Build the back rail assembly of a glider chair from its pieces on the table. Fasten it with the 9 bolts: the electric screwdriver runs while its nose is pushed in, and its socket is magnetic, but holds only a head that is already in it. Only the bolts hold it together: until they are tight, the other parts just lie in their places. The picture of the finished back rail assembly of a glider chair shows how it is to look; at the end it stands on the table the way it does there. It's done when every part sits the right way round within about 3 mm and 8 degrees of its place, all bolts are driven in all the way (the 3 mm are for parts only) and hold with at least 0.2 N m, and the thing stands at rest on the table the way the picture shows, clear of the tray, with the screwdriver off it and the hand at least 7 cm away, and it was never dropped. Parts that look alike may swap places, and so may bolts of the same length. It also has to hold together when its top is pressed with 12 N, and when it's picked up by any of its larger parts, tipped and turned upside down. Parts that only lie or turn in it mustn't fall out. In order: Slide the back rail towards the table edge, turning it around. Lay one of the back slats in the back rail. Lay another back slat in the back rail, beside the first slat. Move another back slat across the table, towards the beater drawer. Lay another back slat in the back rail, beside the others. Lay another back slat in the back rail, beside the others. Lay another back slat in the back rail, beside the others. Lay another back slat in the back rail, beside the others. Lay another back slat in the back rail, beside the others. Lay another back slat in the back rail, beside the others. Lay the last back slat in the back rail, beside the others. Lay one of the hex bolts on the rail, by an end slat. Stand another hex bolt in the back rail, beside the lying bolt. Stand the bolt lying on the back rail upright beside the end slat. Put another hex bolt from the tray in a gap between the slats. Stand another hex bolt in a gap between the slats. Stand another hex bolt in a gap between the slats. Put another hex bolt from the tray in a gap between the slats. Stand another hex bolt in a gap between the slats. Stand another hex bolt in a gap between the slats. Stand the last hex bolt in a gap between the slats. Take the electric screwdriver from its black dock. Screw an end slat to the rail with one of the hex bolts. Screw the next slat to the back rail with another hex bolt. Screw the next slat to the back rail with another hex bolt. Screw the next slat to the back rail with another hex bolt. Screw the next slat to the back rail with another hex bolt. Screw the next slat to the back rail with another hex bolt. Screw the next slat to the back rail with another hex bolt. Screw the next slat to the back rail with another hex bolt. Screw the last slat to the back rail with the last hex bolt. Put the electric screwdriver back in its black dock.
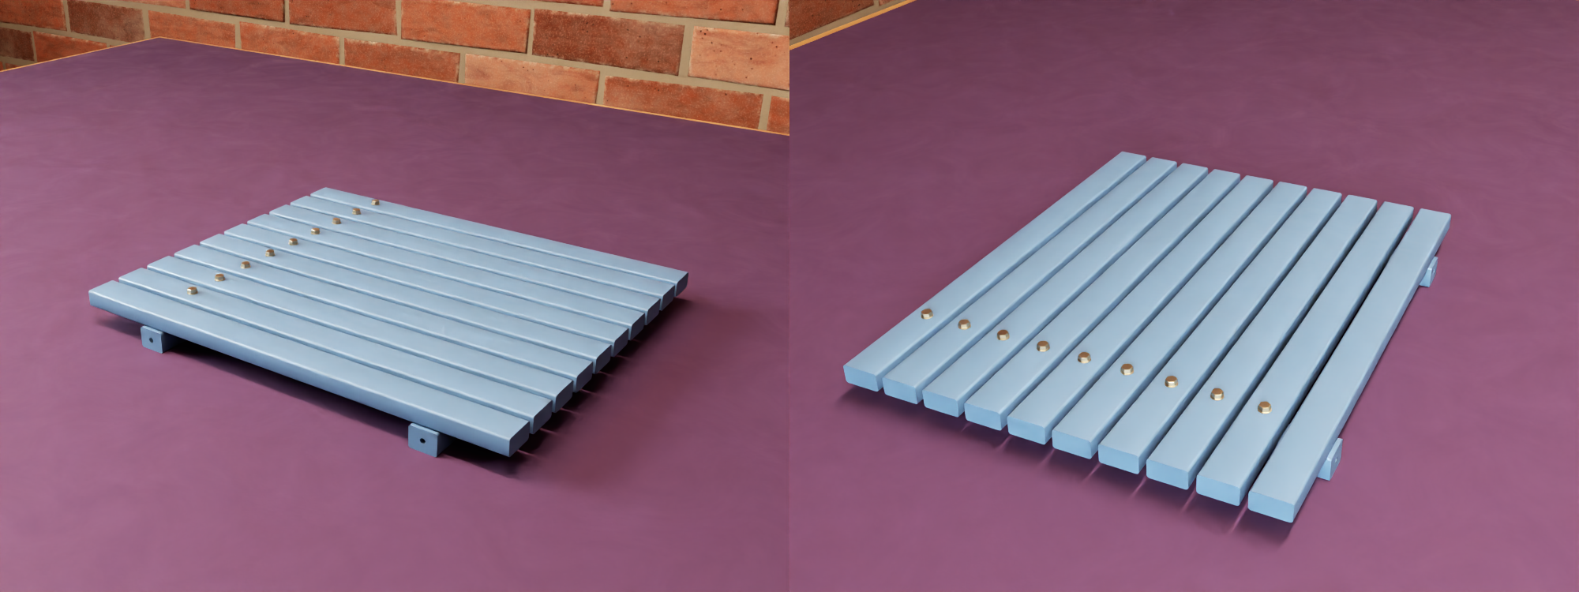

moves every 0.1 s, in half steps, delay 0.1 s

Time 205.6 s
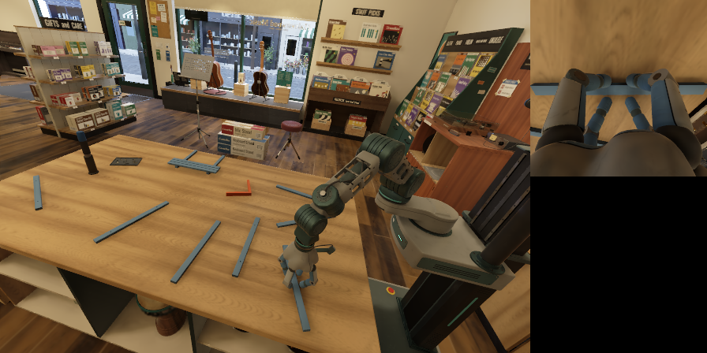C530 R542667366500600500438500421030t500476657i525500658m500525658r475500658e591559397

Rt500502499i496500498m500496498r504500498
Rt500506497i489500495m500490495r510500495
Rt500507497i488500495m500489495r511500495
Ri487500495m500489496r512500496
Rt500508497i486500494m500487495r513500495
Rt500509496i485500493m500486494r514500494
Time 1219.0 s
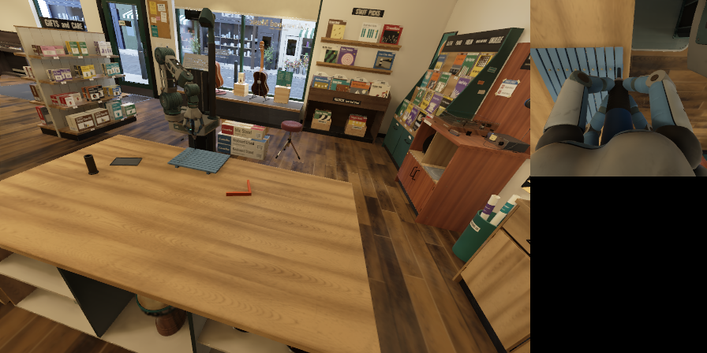C530 R395635602499600500585501553025t500477655i523500655m500522656r479500656e347531638

Rt499515493i473499484m495476486r527499484
Rt499515493i473499484m495476486r527499484
Rt499515493i473499484m495476486r527499484
Rt499515493i473499484m495476486r527499484
Rt499515493i473499484m495476486r527499484
Rt499515493i473499484m495476486r527499484
Rt499515493i473499484m495476486r527499484
Rt499515493i473499484m495476486r527499484
Rt499515493i473499484m495476486r527499484
Rt499515493i473499484m495476486r527499484
Rt499515493i473499484m495476486r527499484
Rt499515493i473499484m495476486r527499484
Rt499515493i473499484m495476486r527499484
Rt499515493i472499484m495475486r527499484
Rt499515493i472499484m495475486r527499484
Rt499515493i472499484m495476486r527499484
Rt499515493i472499484m495476486r527499484
Rt499515493i472499484m495475486r527499484
Rt499515493i472499484m495475486r527499484
R500506500t499515493i472499484m495475486r527499484
R500502500t499515493i472499484m495476486r527499484
R500498500t499515493i472499484m495476486r527499484
R500496498t499515493i472499484m495476486r527499484
R500494498t499515493i472499484m495475486r527499484
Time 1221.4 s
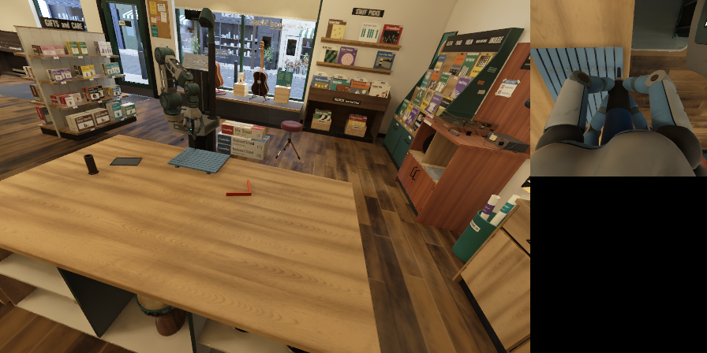C530 R396634602499600500585501552025t500477655i523500655m500522656r479500656e347531638

R498492499t499515493i472499483m495475486r527499484
R498490500t499515493i472499483m495475486r527499484
R500488500t499515493i472499483m495475486r527499484
R500490500t499515493i472499483m495475486r527498484e493500496
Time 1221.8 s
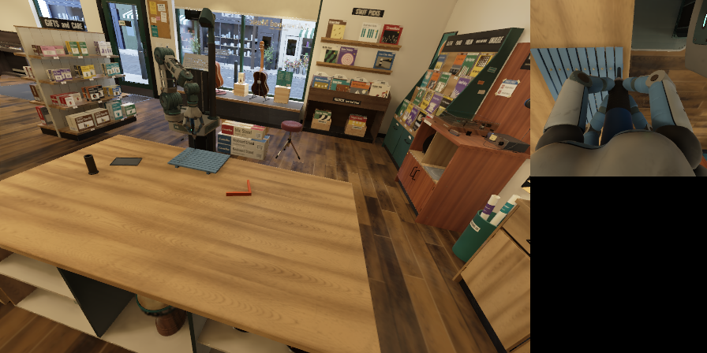C530 R395633601499600500585500552025t500477656i523500655m500522656r479500656e346531639

R500494500t499515493i472499484m495475486r527498484
Rt499515493i472499484m495475486r527498484
Rt499515493i472499483m496475486r527498484
Rt499515493i472499483m496475486r527498484
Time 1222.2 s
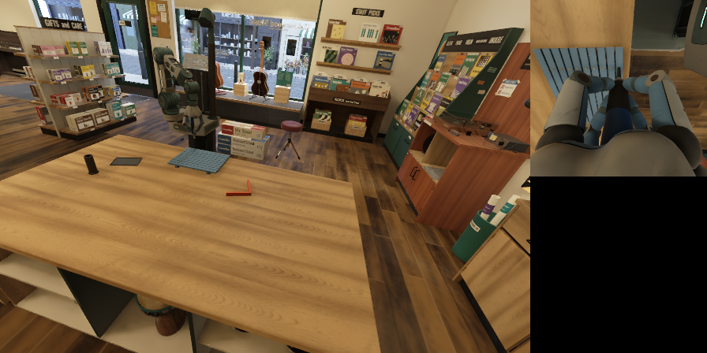C530 R395632601499600500585501552025t500477656i523500655m500522656r479500656e345531638

Rt499515493i472499483m496475486r527498484
Rt499515493i472499483m496475486r527498484
Rt499515492i472499483m496475485r527498484
Rt499515492i472499483m496475485r527498484
Rt499515493i472499483m496475486r527498484
Rt499515493i472499483m496475486r527498484
Rt499515493i472499483m496475486r527498484
Rt499515493i472499483m496475486r527498484
Rt499515493i472499483m496475486r527498484
Rt499515493i472499483m496475486r527498484
Rt499515493i472499483m496475486r527498484
Ri472499483m496475485r527498484
Ri472499483m496475485r527498484
Rt499515493i472499483m496475486r527498484
Rt499515493i472499483m496475486r527498484
Rt499515493i472499483m496475486r527498484
Rt499515492i472499483m496475485r527498484
Rt499515492i472499483m496475485r527498484
Rt499515493i472499483m496475486r527498484
Rt499515493i472499483m496475486r527498484
Rt499515493i472499483m496475486r527498484
Rt499515493i472499483m496475486r527498484
Rt499515493i472499483m496475486r526498484
Ri472499483m496475485r526498484
Ri472499483m496475485r526498484
Ri472499483m496475485r526498484
Rt499515493i472499483m496475486r526498484
Rt499515493i472499483m496475486r526498484
Ri472499483m496475485r526498484
Ri472499483m496475485r526498484
Ri472498483m496475485r526498484
Ri472498483m496475486r526498484
Ri472498483m496475486r526498484
Ri472498483m496475485r526498484
Ri472498483m496475485r526498484
Rt499515493i472498484m496475486r526498485
Ri472498483m496475486r526498484
Ri472498483m496475486r526498484
Rt499515492i472498483m496475485r526498484
Rt499515492i472498483m496475485r526498484
Rt499515493i472498484m496475486r526498485
Rt499515493i472498483m496475486r526498484
Rt499515493i472498483m496475486r526498484
Rt499515493i472498483m496475486r526498485
Rt499515493i472498483m496475486r526498485
Ri472498483m496475485r526498484
Ri472498483m496475485r526498484
Ri472498483m496475486r526498484
Ri472498483m496475486r526498484
Rt499515493i472498483m496475486r526498485
Rt499515493i472498483m496475486r526498485
Rt499515493i472498483m496475486r526498485
Ri472498483m496475486r526498484
Ri472498483m496475486r526498484
Rt499515493i472498483m496475486r526498485
Rt499515493i472498483m496475486r526498485
Rt499515493i472498483m496475486r526498485
Rt499515492i472498483m496475486r526498484
Rt499515492i472498483m496475486r526498484
Rt499515493i472498483m496475486r526498485
Rt499515493i472498483m496475486r526498485
Rt499515493i472498483m496475486r526498485
Rt499515493i472498483m496475486r526498485
Rt499515493i472498483m496475486r526498485
Rt499515493i472498483m496475486r526498485
Rt499515493i472498483m496475486r526498485
Rt499515493i472498483m496475486r526498485
Rt499515493i472498483m496475486r526498485
Rt499515493i472498483m496475486r526498485
Rt499515493i472498483m496475486r526498485
Rt499515493i472498483m496475486r526498485
Rt499515493i472498483m496475486r526498485
Rt499515493i472498483m496475486r526498485
Rt499515493i472498483m496475486r526498485
Rt499515493i472498483m496475486r526498485
Rt499515493i472498483m496475486r526498485
Rt499515493i472498483m496475486r526498485
Rt499515493i472498483m496475486r526498485
Rt499515493i472498483m496475486r526498485
Rt499515493i472498483m496475486r526498485
Rt499515493i472498483m496475486r526498485
Rt499515493i472498483m496475486r526498485
Rt499515493i472498483m496475486r526498485
Rt499515493i472498483m496475486r526498485
Rt499515493i472498483m496475486r526498485
Rt499515493i472498483m496475486r526498485
Rt499515493i472498483m496475486r526498485
Rt499515493i472498483m496475486r526498485
Rt499515493i472498483m496475486r526498485
Rt499515493i472498483m496475486r526498485
Rt499515493i472498483m496475486r526498485
R498490500t499515493i472498483m496475486r526498485
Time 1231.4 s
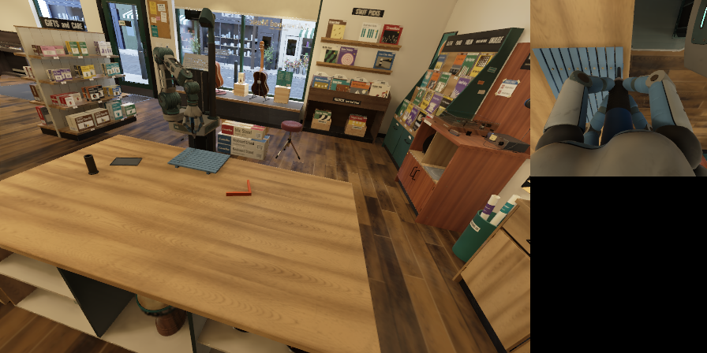C530 R395632601499600500585501552025t500477656i523500655m500522656r479500656e345531638

R495482497500504500500t499515493i472498483m496475486r526498485
R483472484500512500500t499515493i472498483m496475486r526498485
R469464469498522500500t499515493i472498483m496475486r526498485
R451466453496532501500t499515493i472498483m496475486r526498485
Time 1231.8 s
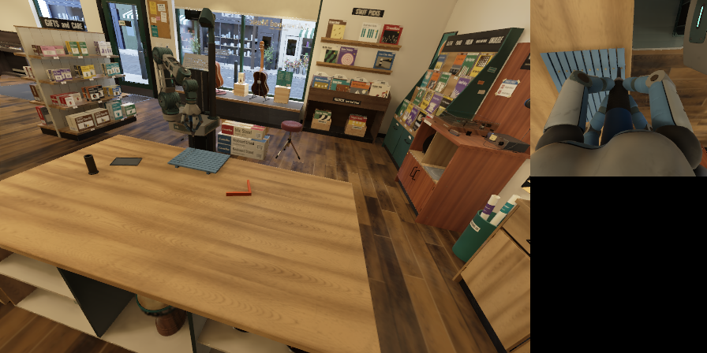C530 R393627599499600500588501547025t500477656i523500655m500522656r479500656e343531640

R438470442496542501500t499515493i472498483m496475486r526498485
R430476437496546501500t499515493i472498483m496475486r526498485
R428478438496548501500t499515493i472498483m496475486r526498485
R425478441494548501500t499515493i472498483m496475486r526498485
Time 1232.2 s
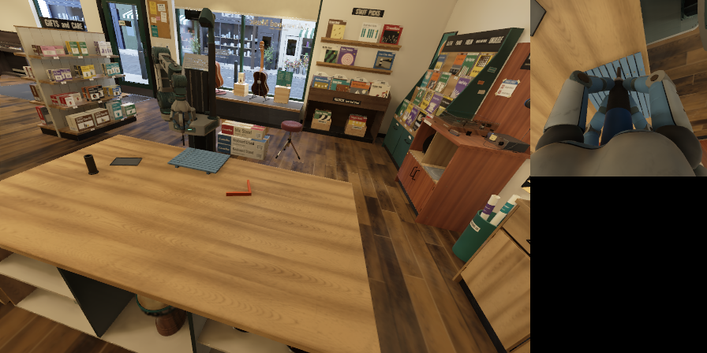C530 R377621585498600498599502513025t500477656i523500655m500522656r479500656e340531642

R423478441494546501500t499515493i472498483m496475486r526498485
R419480442494544501500t499515493i472498483m496475486r526498485
R417480443494546500500t499515493i472498483m496475486r526498485
R415480443494546500500t499515493i472498483m496475486r526498485
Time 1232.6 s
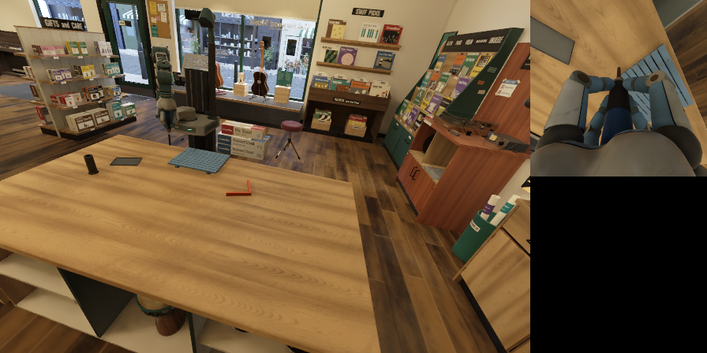C530 R362617574497600495599502484025t500477656i523500655m500522656r479500656e339531641

R414482446496544499500t499515493i472498483m496475486r526498485
R412484448496542499500t499515493i472498483m496475486r526498485
R411486453494542500500t499515493i472498483m496475486r526498485
R410484457494544500500t499515493i472498483m496475486r526498485
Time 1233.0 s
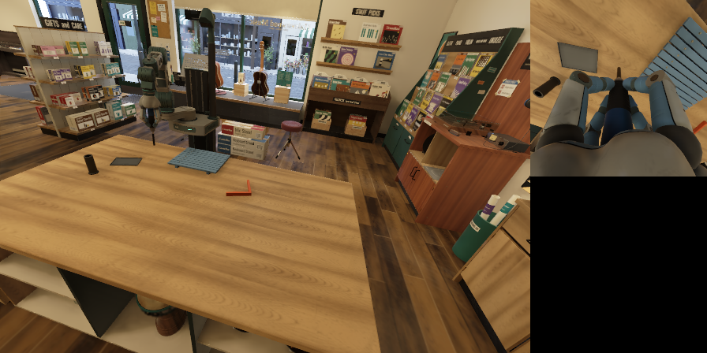C530 R344614562496600494588500453025t500477656i523500655m500522656r479500656e338531637

R410482457494544500500t499515493i472498483m496475486r526498485
R411482459493542498500t499515493i472498483m496475486r526498485
R410484461493542498500t499515493i472498483m496475486r526498485
R407482466493542498500t499515493i472498483m496475486r526498485
